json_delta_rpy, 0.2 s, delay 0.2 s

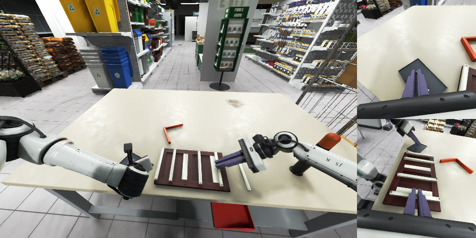R 466 -152 38, 2 75 -66, 100 -2 1, 7. L 450 243 31, 60 43 -68, 57 -82 -1, 6. Base. Head 4 38. Camera 155 6 527, 79 6 -61, 7 -100 0

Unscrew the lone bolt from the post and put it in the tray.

{"right": {"grip": 0.07}, "left": {"position": {"x": -0.2, "y": -0.5, "z": -2.7}, "grip": 0.00}}
